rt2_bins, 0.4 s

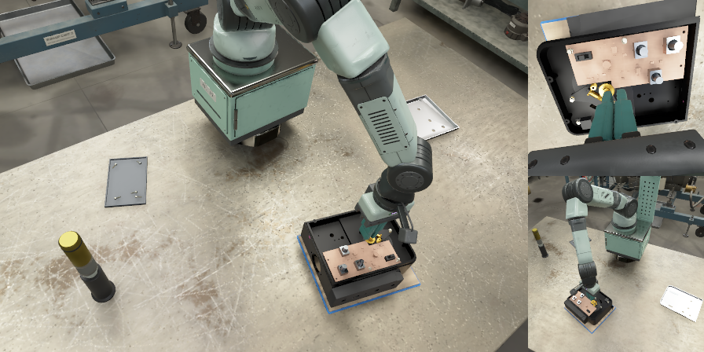R 484 -21 103, 0 -3 -100, -26 -97 3, 6. Camera 662 -489 829, -46 40 -80, 57 82 8

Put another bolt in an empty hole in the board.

0 97 71 131 99 142 165 233
